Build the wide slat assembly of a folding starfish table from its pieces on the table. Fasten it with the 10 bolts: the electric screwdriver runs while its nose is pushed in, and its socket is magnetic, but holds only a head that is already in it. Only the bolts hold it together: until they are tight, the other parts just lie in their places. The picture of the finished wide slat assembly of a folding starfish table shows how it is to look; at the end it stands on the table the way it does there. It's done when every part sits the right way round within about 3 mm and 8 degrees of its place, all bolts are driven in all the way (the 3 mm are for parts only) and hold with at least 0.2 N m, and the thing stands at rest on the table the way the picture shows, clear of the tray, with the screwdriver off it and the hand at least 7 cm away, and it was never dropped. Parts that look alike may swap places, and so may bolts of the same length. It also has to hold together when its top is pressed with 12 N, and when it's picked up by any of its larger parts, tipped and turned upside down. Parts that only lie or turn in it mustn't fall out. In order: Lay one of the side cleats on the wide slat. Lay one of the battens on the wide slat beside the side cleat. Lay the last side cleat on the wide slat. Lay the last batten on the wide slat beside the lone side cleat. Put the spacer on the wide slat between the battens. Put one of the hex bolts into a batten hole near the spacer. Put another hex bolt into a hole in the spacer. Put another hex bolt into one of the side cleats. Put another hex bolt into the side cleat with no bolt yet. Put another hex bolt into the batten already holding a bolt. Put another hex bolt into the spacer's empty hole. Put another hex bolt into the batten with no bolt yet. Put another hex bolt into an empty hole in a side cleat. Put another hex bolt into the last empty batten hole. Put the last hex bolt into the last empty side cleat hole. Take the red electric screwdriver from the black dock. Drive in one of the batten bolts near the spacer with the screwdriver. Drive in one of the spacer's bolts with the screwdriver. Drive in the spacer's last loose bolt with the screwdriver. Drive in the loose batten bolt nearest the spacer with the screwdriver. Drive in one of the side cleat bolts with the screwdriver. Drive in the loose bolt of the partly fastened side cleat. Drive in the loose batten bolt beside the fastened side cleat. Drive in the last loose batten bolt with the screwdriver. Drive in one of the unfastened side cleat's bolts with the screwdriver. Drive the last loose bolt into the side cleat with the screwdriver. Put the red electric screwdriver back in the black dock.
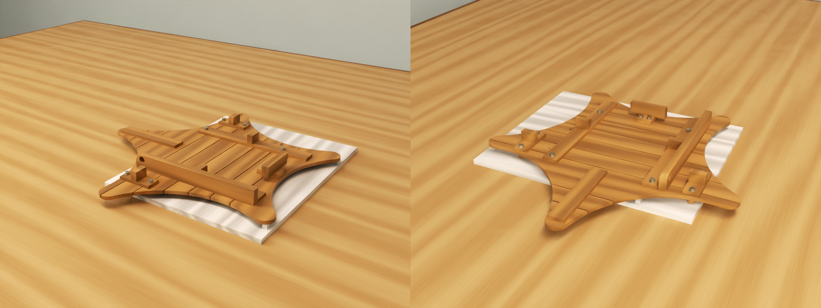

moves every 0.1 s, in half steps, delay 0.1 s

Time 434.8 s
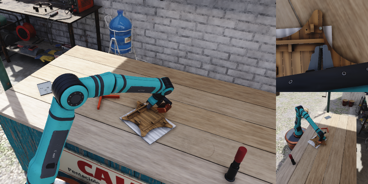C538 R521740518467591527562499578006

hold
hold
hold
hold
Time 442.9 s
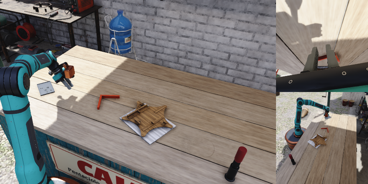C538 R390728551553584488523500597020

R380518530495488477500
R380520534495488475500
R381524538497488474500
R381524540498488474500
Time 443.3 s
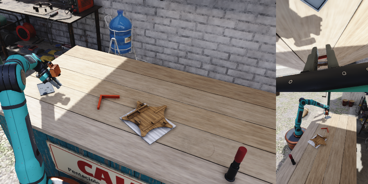C538 R369731556565575489516501599020

R384522537499488476500
R395520531497490476500
R410520524498492480500
R429518519499494484500
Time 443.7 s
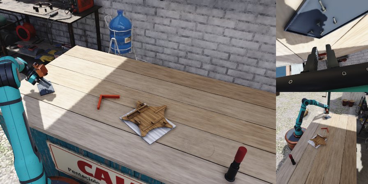C538 R349736563576564493509501600020

R449518510499494490500
R470512506500496494500
R486508501
R496502498
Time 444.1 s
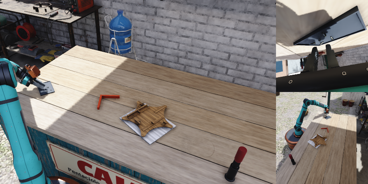C538 R339739566581558495505501600020

hold
hold
R500498498
hold
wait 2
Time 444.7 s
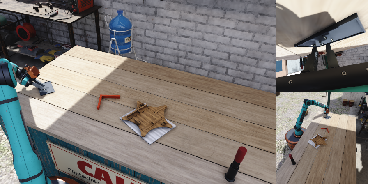C538 R338740566582558495505501600020

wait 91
R504500498502500500491
R508502496
R512506495502498498500
R514510493
R512512495
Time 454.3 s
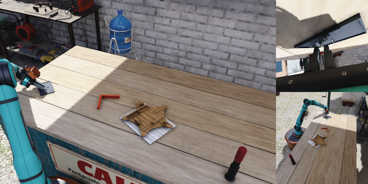C538 R340741566582557496505500600011

R508512496502500500500
R504510498
hold
R502500498500500500489
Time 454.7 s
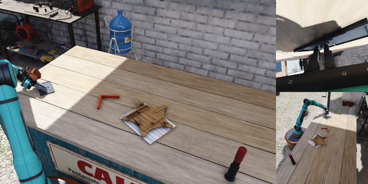C538 R341743565582557497504500600011

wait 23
R502496498
R502492498
R504484498
R504470494
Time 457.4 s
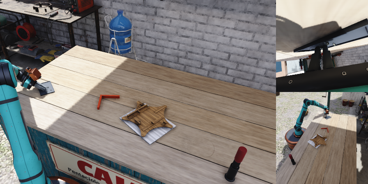C538 R341743565582557497504500600006

R511458487500498500500
R527448481500494500500
R549450474500490500500
R571458467500488500500
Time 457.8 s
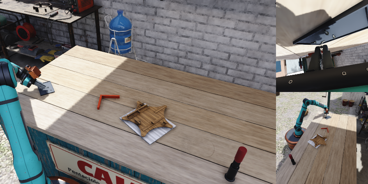C538 R342739564582557497504500600006

R589468460500484500500
R606476454500480500500
R615482448500478500500
R619484448500478500500
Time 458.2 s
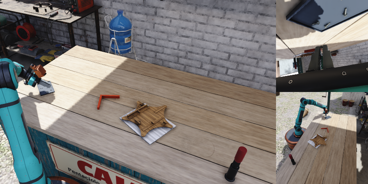C538 R354733559582557503496500600006

R619484450500478502500
R618484451499476506500
R618486451499476510500
R619490451497476516500
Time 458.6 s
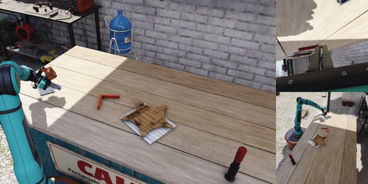C538 R376730550580558515481500598006

R618494450495478521500
R617494447491478527500
R616492444489478530500
R617488444488478532500
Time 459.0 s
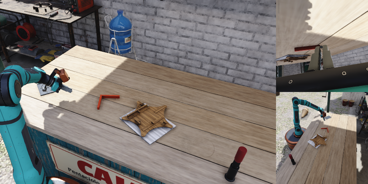C538 R394729543572566523470500595006

R616486444488478532500
R618490444487478532500
R618494445484476530500
R619498447483476530500
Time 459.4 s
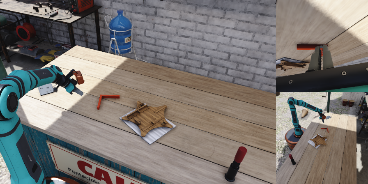C538 R416728533552581525456500590006

R618498447482476529500
R620498444481478528500
R620496443480478528500
R621494442479478527500
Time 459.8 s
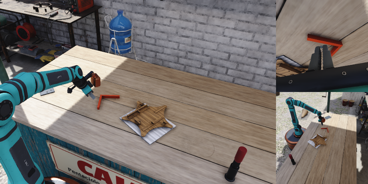C538 R436728524533592523444500583006

R618492442477478525500
R618494439475480526500
R618494439474482525500
R619496437472486529500
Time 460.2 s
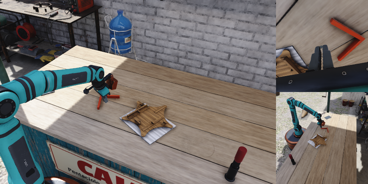C538 R457727514515598514434499575006

R619496436470490530500
R619496437468494530500
R618494440465498530500
R616492441465500530500
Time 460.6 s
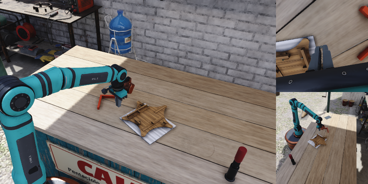C538 R477727504497600500429498571006

R609496442465500530500
R598504445467500530500
R585516452472500525500
R568530461476500518500
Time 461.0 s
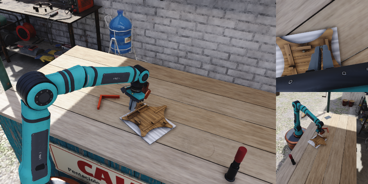C538 R496726495479596481429499571006

R548540469482498513500
R528546480
R513542487
R503532494497500500500
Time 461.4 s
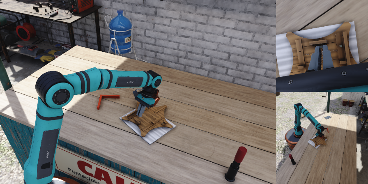C538 R506733489470591471429499570006

R499520499
hold
hold
hold
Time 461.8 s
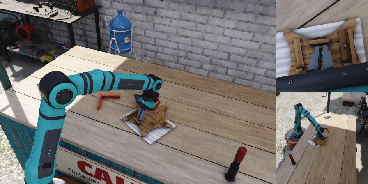C538 R507738488470590470429500570006

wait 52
R496498499
R494498497
hold
R496500499
hold
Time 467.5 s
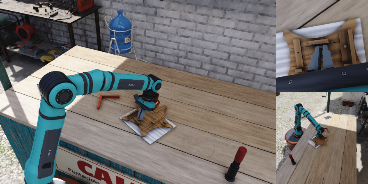C538 R506738488470590470429500570006

R499502499
R499502499
R499502499
hold
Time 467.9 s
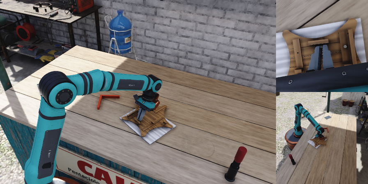C538 R506738488470590470429500570006

R497500500
hold
hold
hold
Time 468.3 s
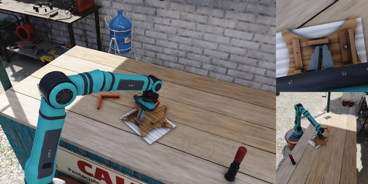C538 R506739488470590470429500570006

hold
hold
hold
hold
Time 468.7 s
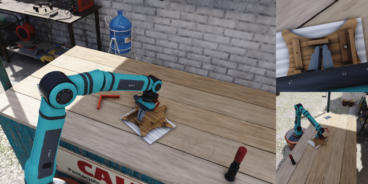C538 R506739488470590470429500570006

hold
hold
hold
hold
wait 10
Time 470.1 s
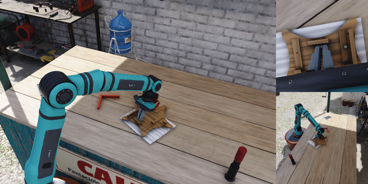C538 R506739488470590470429500570006

hold
hold
hold
hold
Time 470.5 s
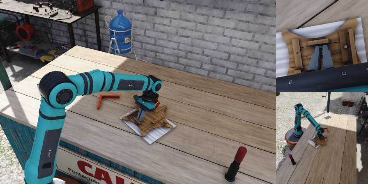C538 R506739488470590470429500570006

hold
hold
hold
hold
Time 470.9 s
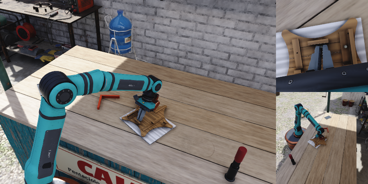C538 R506739488470590470429500570006

hold
hold
hold
hold
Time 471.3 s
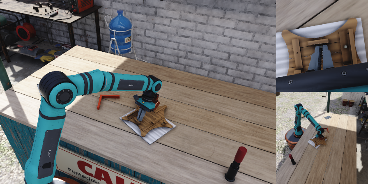C538 R506739488470590470429500570006

hold
hold
hold
hold
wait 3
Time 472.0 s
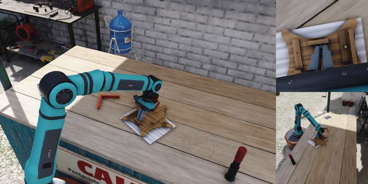C538 R506739488470590470429500570006

hold
hold
hold
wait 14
R499496499500500500514
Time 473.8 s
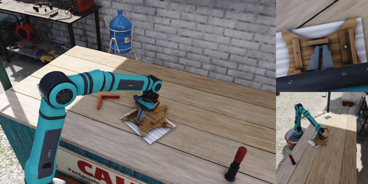C538 R506739488470590470429500570006

R499496499500500500505
hold
hold
R497496500
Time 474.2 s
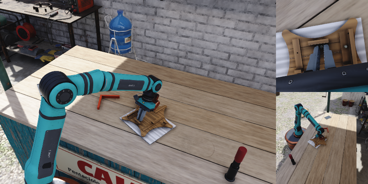C538 R506739488470590470429500570011

R497492500
R493482501
R487472504501498501500
R472464511501494501500
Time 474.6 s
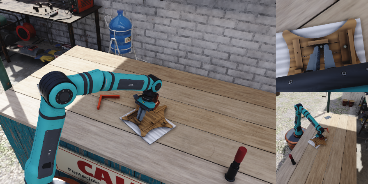C538 R506737488470590470429500570011

R453462521500490503500
R430468531497486503509
R409478541497482503500
R393484548496478504500
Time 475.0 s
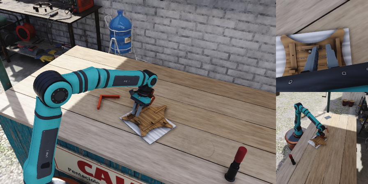C538 R500732491470590468426499567020

R382486550495476504500
R377490551495476504500
R376494551495476504500
R376496552495476503500
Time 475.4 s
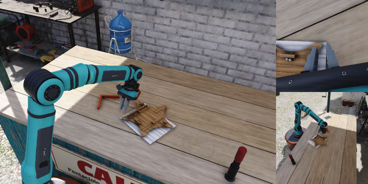C538 R479730501474588461416500555020

R377498553496476505500
R378498553496476505500
R380500551496476505500
R378500551495474503500
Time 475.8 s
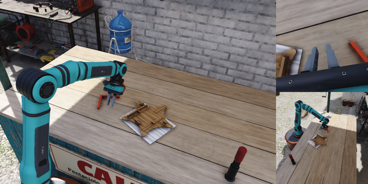C538 R458730510479587455409500542020

R378498551494474502500
R376498550494476502500
R374500551495476504500
R372500553495476504500
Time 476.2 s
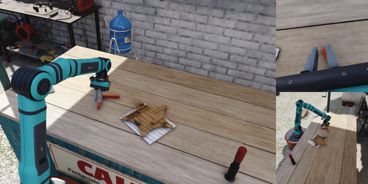C538 R438730518486585449404500527020

R373498554495476503500
R375498554494476501500
R378500555494476501500
R378500554492476503500
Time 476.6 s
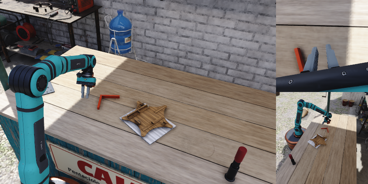C538 R417730528493583444401500513020

R381502553492476503500
R381504552494474502500
R382502552494474500500
R382504553494476500500
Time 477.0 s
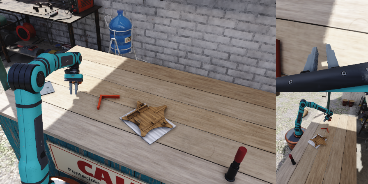C538 R399731536500580441400500500020

R383510552494476500500
R383514550494476501500
R383512550494476501500
R383512550494476501500
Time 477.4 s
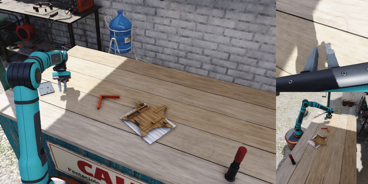C538 R377733546511578438402500483020

R382510550494476499500
R388514547494476499500
R397516544496478499500
R413518537496482499500
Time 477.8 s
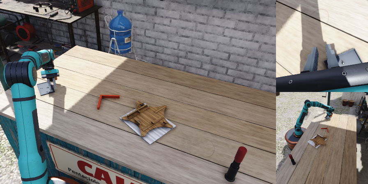C538 R357735555521575438405500469020

R430518528498486499500
R452514520498490499500
R472510510
R488506503
